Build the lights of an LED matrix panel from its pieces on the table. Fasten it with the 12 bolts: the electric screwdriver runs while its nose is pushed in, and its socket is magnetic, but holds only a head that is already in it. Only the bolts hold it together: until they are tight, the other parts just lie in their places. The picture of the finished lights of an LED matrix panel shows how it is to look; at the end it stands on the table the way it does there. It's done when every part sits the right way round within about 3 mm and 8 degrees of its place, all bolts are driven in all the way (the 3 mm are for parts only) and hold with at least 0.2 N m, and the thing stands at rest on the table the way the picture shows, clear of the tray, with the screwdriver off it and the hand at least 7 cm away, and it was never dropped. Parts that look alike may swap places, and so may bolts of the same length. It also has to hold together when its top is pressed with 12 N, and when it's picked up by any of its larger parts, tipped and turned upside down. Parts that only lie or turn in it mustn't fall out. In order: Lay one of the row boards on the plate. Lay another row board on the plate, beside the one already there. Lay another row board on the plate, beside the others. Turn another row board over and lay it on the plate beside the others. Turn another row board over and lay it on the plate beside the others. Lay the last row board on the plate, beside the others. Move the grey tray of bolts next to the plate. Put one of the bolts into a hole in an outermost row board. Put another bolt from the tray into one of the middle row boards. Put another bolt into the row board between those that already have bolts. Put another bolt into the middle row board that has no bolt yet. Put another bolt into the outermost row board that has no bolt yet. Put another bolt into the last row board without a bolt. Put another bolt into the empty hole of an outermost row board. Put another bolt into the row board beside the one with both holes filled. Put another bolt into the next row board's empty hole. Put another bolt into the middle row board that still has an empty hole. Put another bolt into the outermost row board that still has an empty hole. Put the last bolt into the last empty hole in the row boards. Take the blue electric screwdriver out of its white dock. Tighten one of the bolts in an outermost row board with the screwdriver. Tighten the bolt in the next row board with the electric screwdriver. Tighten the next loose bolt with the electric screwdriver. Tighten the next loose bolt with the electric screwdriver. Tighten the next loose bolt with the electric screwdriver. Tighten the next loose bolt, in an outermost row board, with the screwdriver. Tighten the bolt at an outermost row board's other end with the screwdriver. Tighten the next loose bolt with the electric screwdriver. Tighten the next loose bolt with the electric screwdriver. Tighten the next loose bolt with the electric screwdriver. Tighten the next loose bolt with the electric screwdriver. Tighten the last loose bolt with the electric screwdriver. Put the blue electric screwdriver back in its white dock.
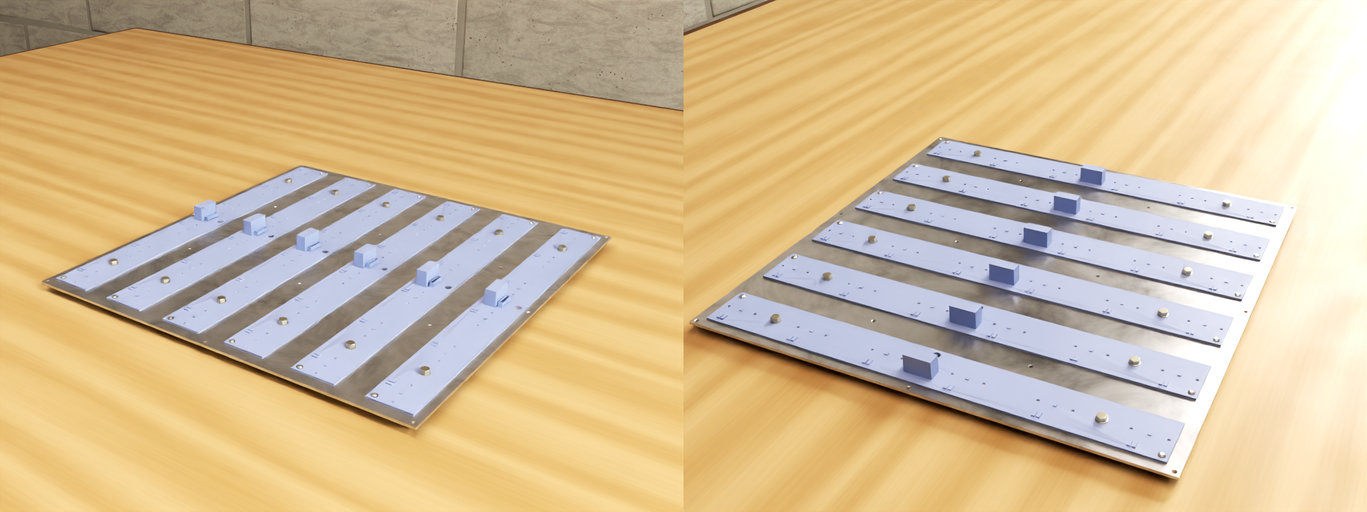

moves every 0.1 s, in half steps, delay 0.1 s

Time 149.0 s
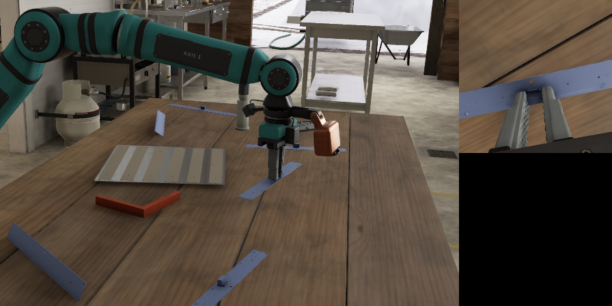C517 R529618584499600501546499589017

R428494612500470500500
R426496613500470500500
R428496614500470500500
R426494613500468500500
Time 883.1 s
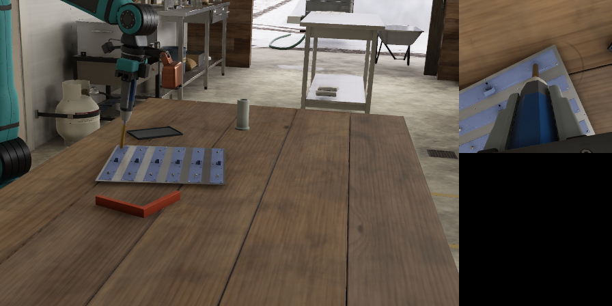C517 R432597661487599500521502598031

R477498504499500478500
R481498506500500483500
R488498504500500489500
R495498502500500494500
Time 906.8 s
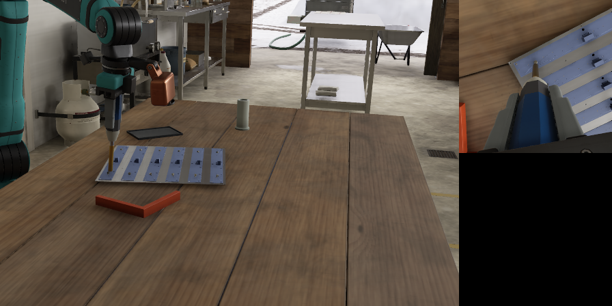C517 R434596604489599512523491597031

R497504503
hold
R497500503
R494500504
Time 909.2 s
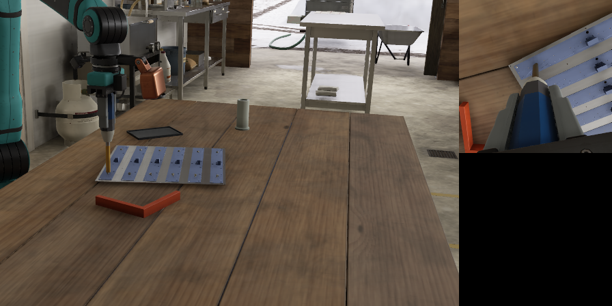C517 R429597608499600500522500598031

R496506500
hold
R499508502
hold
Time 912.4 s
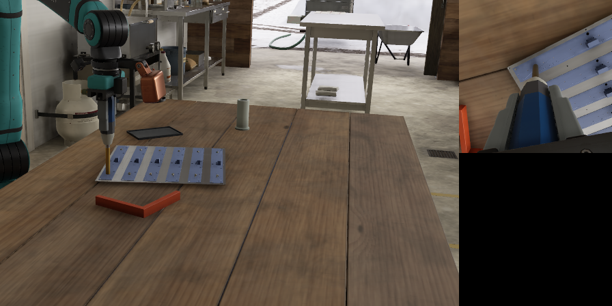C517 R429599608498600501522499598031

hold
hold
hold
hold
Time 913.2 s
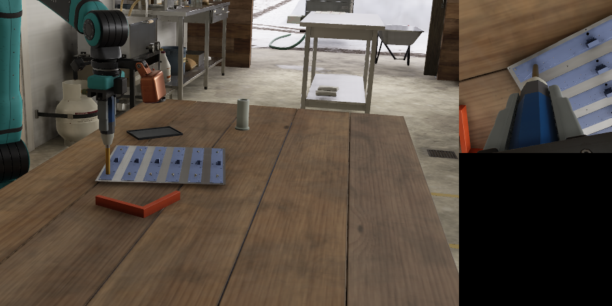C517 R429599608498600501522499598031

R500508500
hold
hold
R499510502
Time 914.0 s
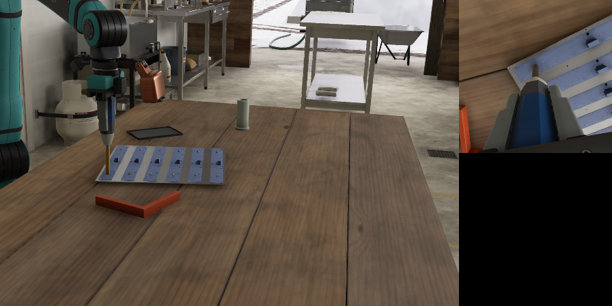C517 R429599608499600501522499598031

hold
hold
hold
hold
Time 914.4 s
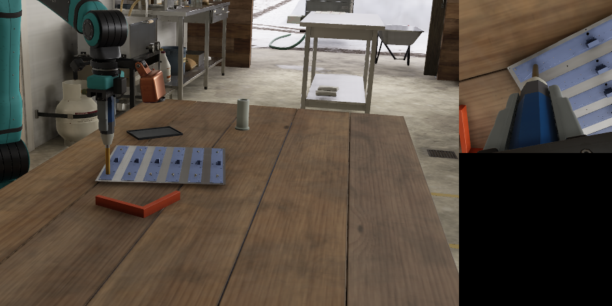C517 R429599608499600501522499598031

hold
hold
hold
hold
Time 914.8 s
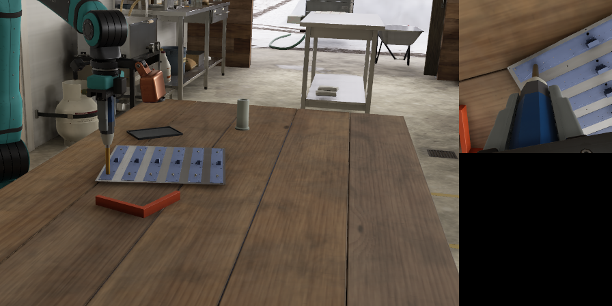C517 R429599608499600501522499598031

hold
hold
hold
hold
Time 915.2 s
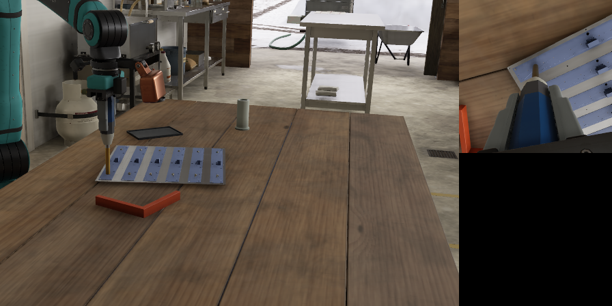C517 R429599608499600501522499598031

hold
hold
hold
hold
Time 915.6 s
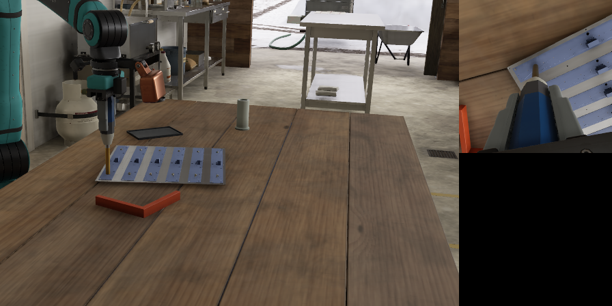C517 R429599608499600501522499598031

hold
hold
R502506501
R502500501
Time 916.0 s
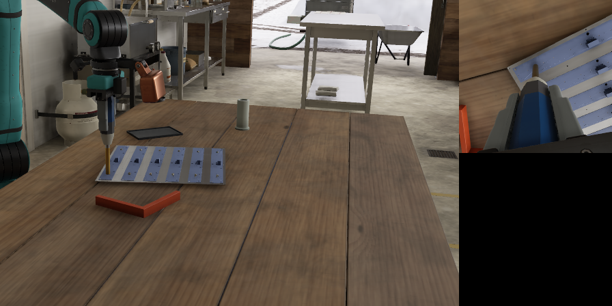C517 R429599608499600501522499598031

R502496501
R499490502
R499492508493500497500
R501496515488500498500
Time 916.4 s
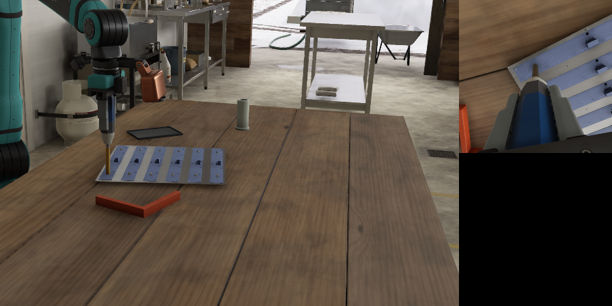C517 R429598608498600501522499598031

R503498527478498501500
R508498537473498503500
R509498544468500505500
R509500546466500505500
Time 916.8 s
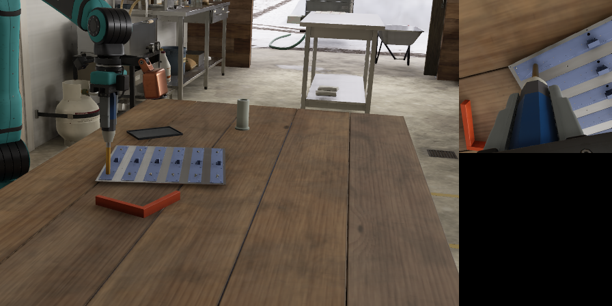C517 R430598611497599490521510597031

R508502541468500505500
R505504538470500506500
R505502532474500505500
R503502527477500504500
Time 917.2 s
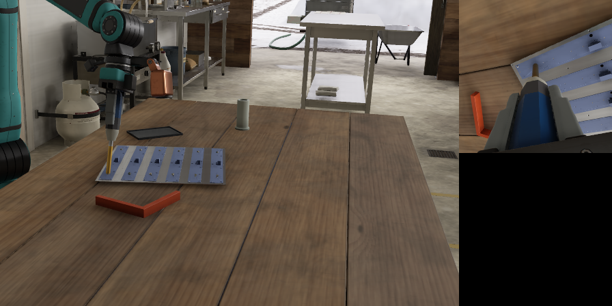C517 R431599616493596472521529594031

R502494518487500501500
R500488511
R501480503501500498500
R503476497503500499500
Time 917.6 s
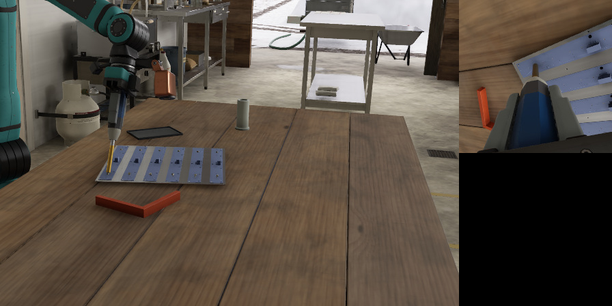C517 R432599620491592461520540589031

R511472489510500497500
R515472482517500496500
R525476473526500495500
R533480463533500493500
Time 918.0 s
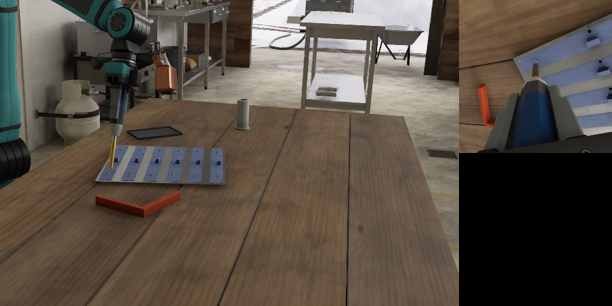C517 R433596619492593464520537591031

R537486458535498492500
R538490456538500491500
R535488462536500490500
R534488466533500491500
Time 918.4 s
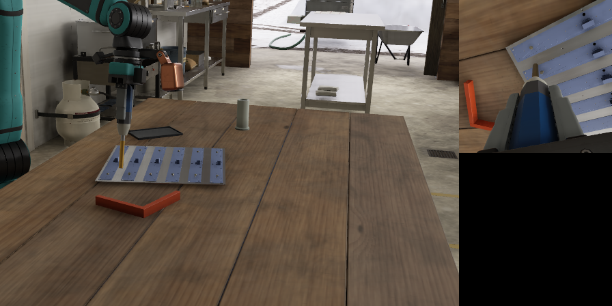C517 R439594612496598483521517596031

R527490474524500494500
R517492483516500497500
R507494492507500498500
hold
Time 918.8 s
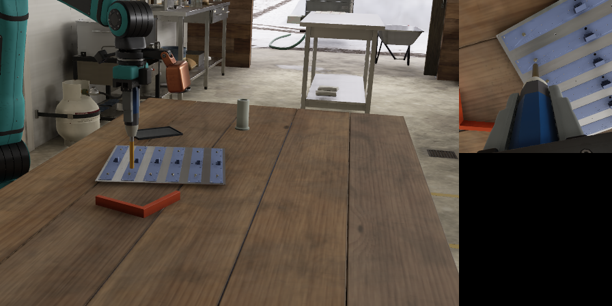C517 R444593607500600499522501598031

hold
R499494502
hold
hold
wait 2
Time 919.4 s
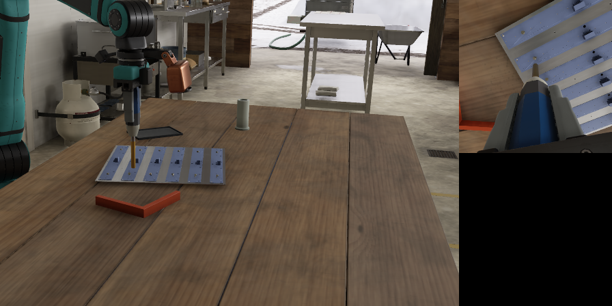C517 R445593607500600500522500598031

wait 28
R497496501
R494498498505500498500
R488502491512500496500
R484504486517500496500
R483506483519500494500
R482508480519500494500
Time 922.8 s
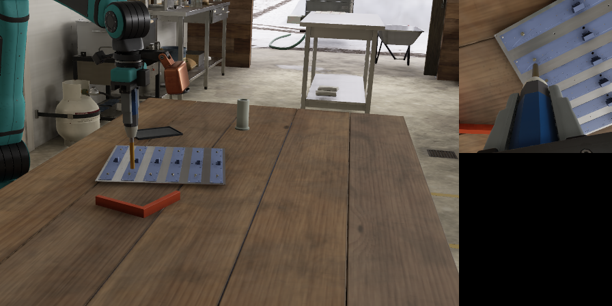C517 R444593606501600504522496598031

R481508482519500494500
R486508486514500497500
R491508495509500499500
R497508501
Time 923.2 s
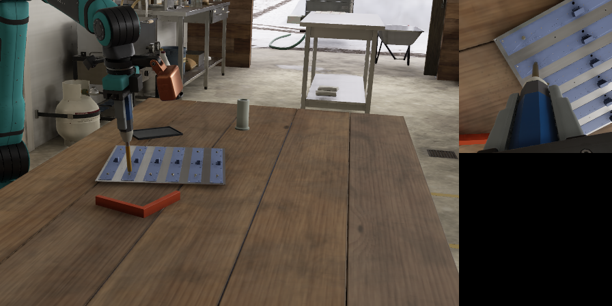C517 R441595603504599514521485597031

R499504504
R499502504
R499498504
R498498506
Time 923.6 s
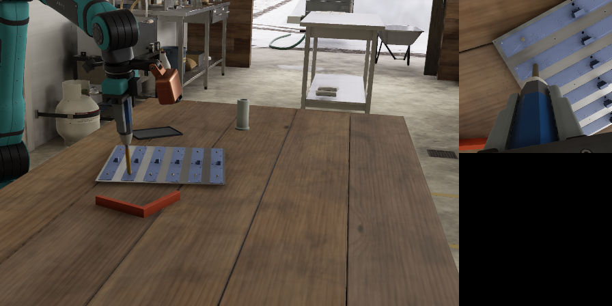C517 R441597603504598517521482596031

R500498506
R500498506
R502498507
hold
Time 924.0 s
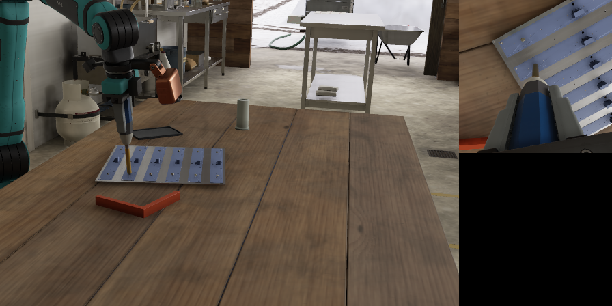C517 R441597603504599516521483596031

R501498509
R501496513498500499500
R502496518493500502500
R504496523489500502500
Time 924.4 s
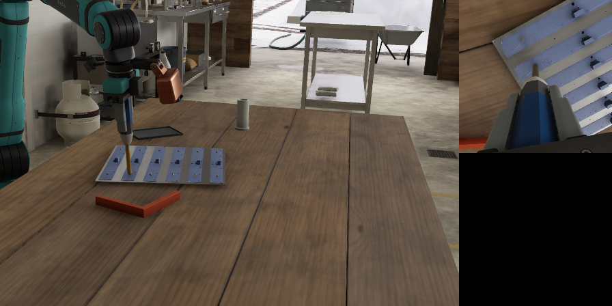C517 R441597603504599515522485596031

R504498525484500503500
R504500525484500503500
R504500525483500504500
R503502520488500504500
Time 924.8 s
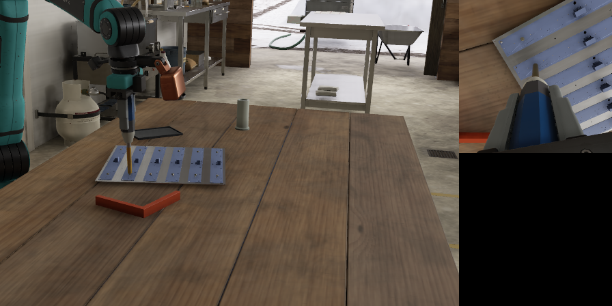C517 R442596606502600507522493597031

R501504513
R501504509
R498506506
hold
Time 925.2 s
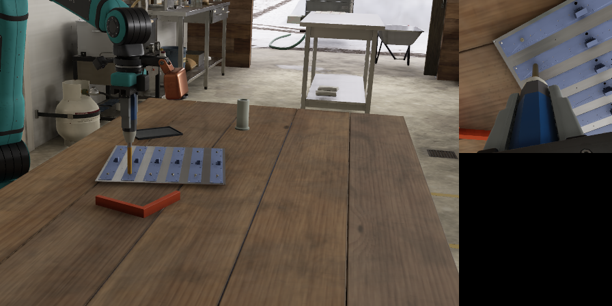C517 R442597609499600499522501598031

R497502501
R498502499
R496502499
hold
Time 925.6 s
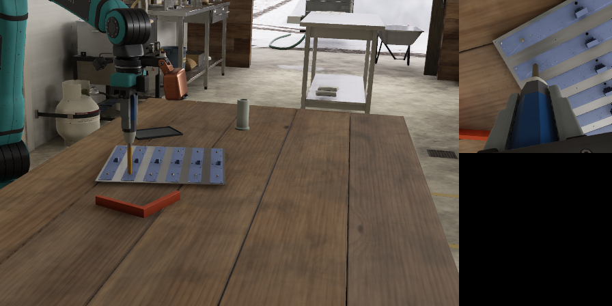C517 R442597609499600499522501598031

R495504502
R497504503
R499504504
R499504502
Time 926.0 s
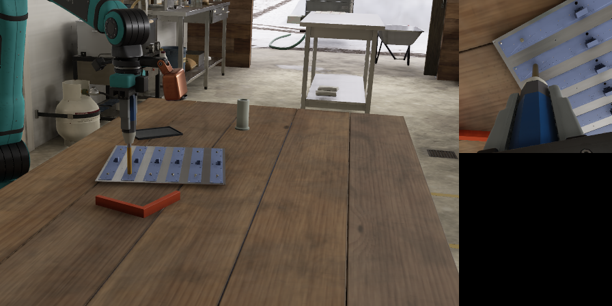C517 R442597608500600500522500598031

R499506502
hold
hold
R499504504
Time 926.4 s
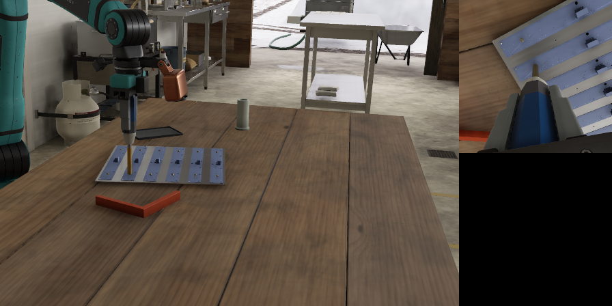C517 R442598608500600500522500598031

R499506504
R499508504
R497508501
R497508501
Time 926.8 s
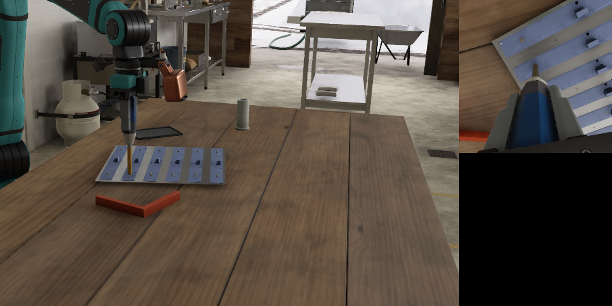C517 R442598608500600499522501598031

hold
hold
R497508501
hold
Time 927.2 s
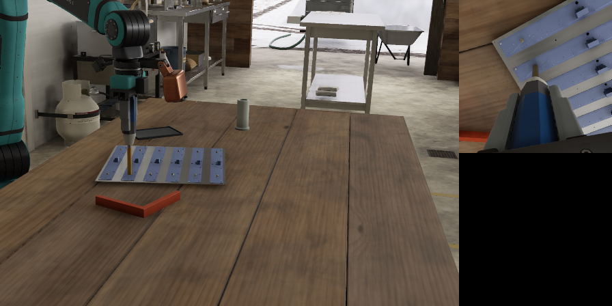C517 R442598608500600500522500598031

hold
hold
R499508504
hold
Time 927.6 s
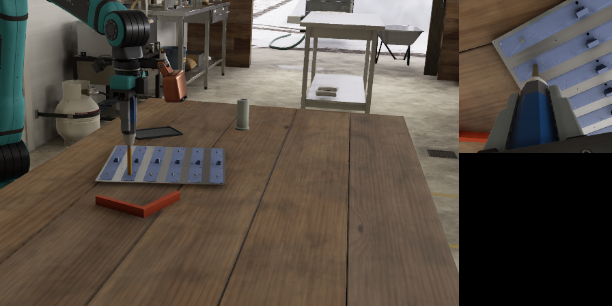C517 R442598608500600500522500598031

hold
hold
hold
hold
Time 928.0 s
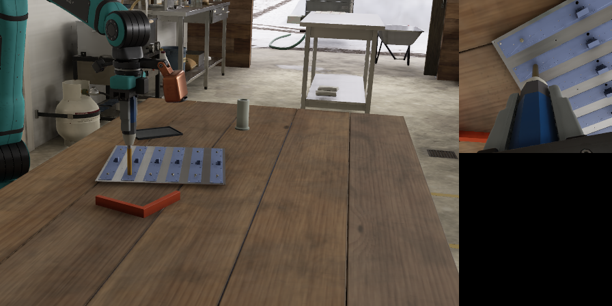C517 R442599608500600499522501598031

hold
hold
hold
hold
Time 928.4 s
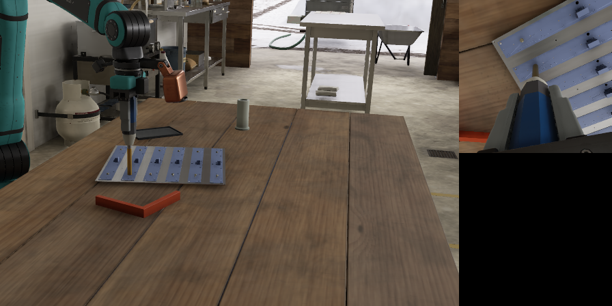C517 R442599608500600499522501598031

hold
hold
hold
hold
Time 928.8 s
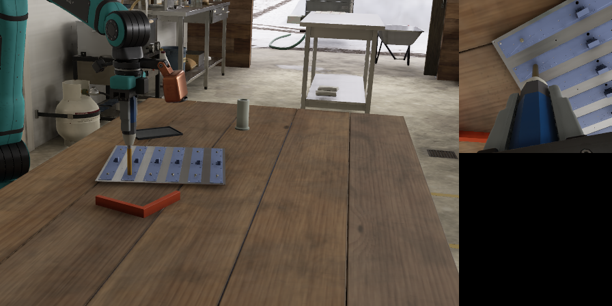C517 R442599608500600499522501598031

hold
hold
hold
hold
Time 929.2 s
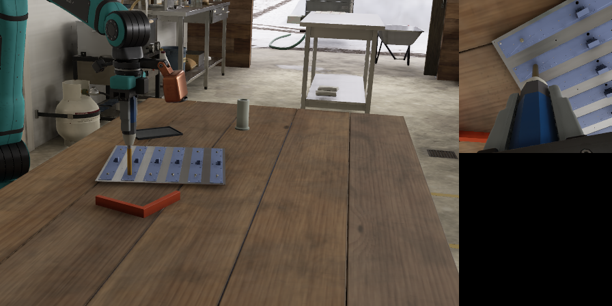C517 R442599608500600499522501598031

hold
hold
hold
hold
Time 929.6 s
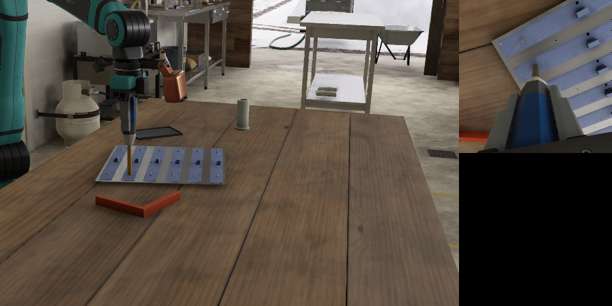C517 R442599608500600499522501598031

hold
hold
R499502504
R499498504
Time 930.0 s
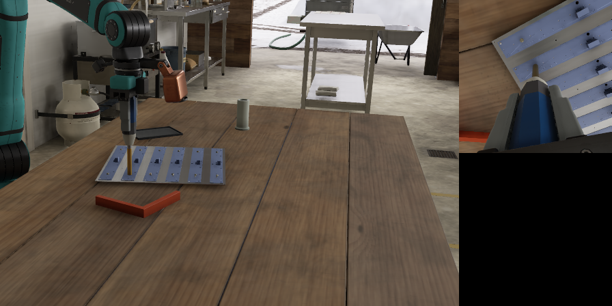C517 R442599608500600499522501598031

R499494504
R498492506
R500494513496500500500
R503498520489500502500
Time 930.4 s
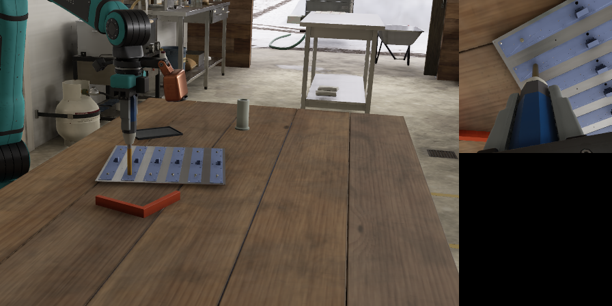C517 R442598608499600499522501598031

R506498530480500503500
R509500538474500505500
R510502542470500506500
R507504543468500505500
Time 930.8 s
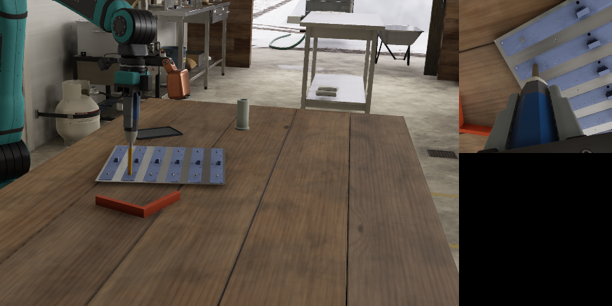C517 R443598611497599490521511597031

R506506541471500504500
R505508538473498505500
R503506533477500504500
R503502527482500504500
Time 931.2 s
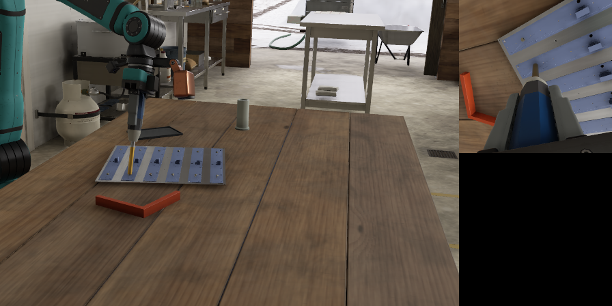C517 R444599618493594467520534592031

R500494517
R499486508498500499500
R499478502503500499500
R503472497505500498500
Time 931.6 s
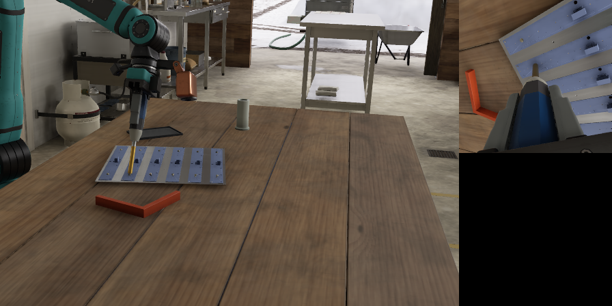C517 R445599621491591460520541589031

R511470487511500498500
R519472477518500496500
R528476466528500493500
R532482461535500492500
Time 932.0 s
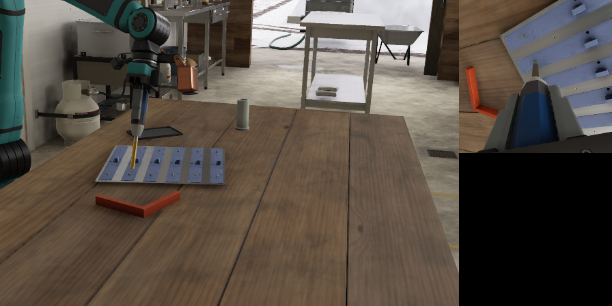C517 R447595619492594466520535591031

R537486458538500491500
R539490459538500491500
R538492461535500492500
R532492465531500492500
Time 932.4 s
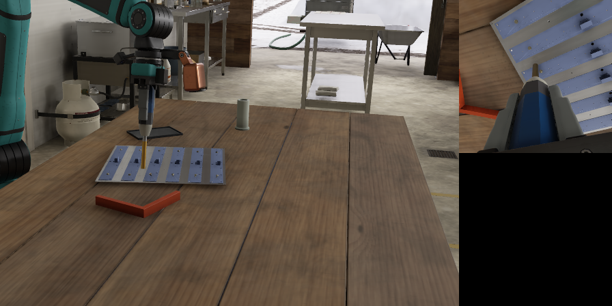C517 R452594613496598482521518596031

R522492474523500496500
R512492485514500497500
hold
R502494501
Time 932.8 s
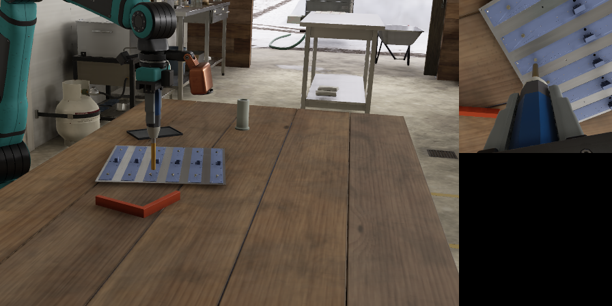C517 R457593607500600500522500598031

hold
hold
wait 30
R495496502501500498500
R487498501501500492500
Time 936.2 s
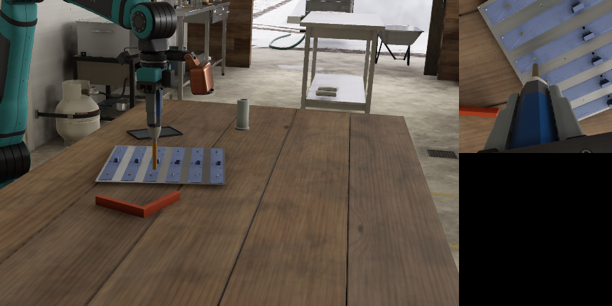C517 R458593607500600501522499598031

R476500502503500486500
R466500500503500482500
R461500501503500480500
R461502502503500480500
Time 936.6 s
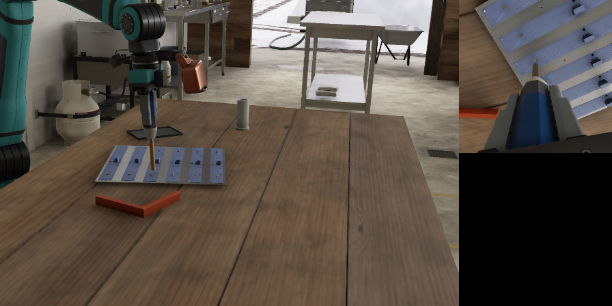C517 R455594607506600502521497598031

R466504505503500482500
R477506504
R489506502
R497504501
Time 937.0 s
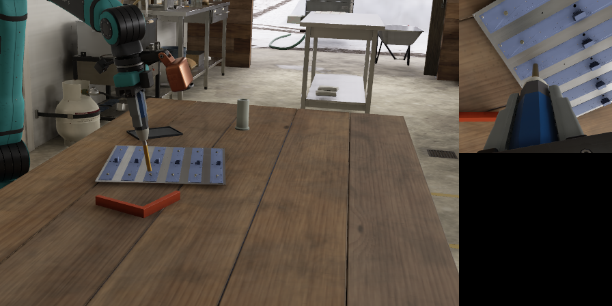C517 R449595607516599504521493597031

R499502502
hold
R501498503
R501496503
